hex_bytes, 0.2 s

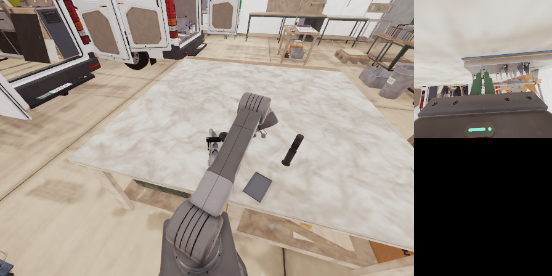R 183 676 737, -79 62 4, -5 1 -100, 6. Base. Camera 736, 0 68 73, 100 0 0

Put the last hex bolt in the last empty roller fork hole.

84180E88A800800800F80800800800
